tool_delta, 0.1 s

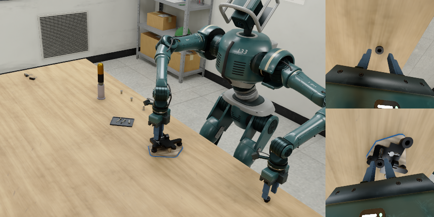R 33 868 1344, 0 100 0, 52 0 85, 25. L 462 903 1038, 0 100 0, 78 0 63, 47. Base. Camera 948, 3 48 88, 100 -6 0

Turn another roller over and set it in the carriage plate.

R499500503500500500494 L500500500 B500500500
